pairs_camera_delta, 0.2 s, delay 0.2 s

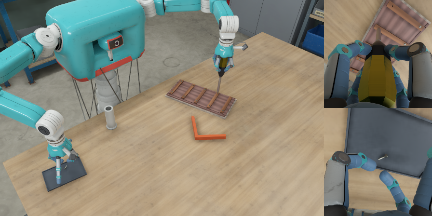R -372 207 1065, 0 73 68, -100 3 -3, 12, tips 0 -13 111, 96 0 109, 0 13 111, -96 0 108. L 276 -185 1273, 1 74 68, 72 46 -52, 26, tips 0 21 120, 21 0 121, 0 -19 120, -19 0 120. Base. Camera 903, 0 -73 -68

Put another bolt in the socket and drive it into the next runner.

R: position x=+0 y=+0 z=+0 grip=-1 thumb thumb_x=+0 thumb_y=+1 thumb_z=+0 index index_x=+0 index_y=+0 index_z=+0 middle middle_x=+0 middle_y=+0 middle_z=+0 ring ring_x=+0 ring_y=+0 ring_z=+0 | L: position x=+0 y=+3 z=+3 rotation rx=+0.0 ry=+0.0 rz=-0.1 grip=-15 thumb thumb_x=+0 thumb_y=-25 thumb_z=-16 index index_x=-37 index_y=+5 index_z=-28 middle middle_x=-1 middle_y=+33 middle_z=-25 ring ring_x=+36 ring_y=+5 ring_z=-29
